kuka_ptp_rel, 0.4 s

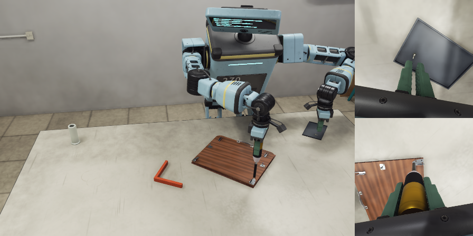R joints 122 8 -94 57 95 -89 -10, 624 -55 181, 0 0 -100, 86 -51 0, 35. L joints 48 85 -43 135 -110 78 -59, 315 370 45, 0 0 -100, -94 33 0, 8. Torso joints 397. Base. Camera 1671 -446 995, -85 6 -52, 8 100 -3

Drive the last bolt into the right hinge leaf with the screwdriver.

R: PTP_REL {A1 -0.45, A2 0.19, A3 -0.09, A4 0.24, A5 -0.30, A6 0.38, A7 0.05}
R: GRIP(24.8)
L: GRIP(9.1)
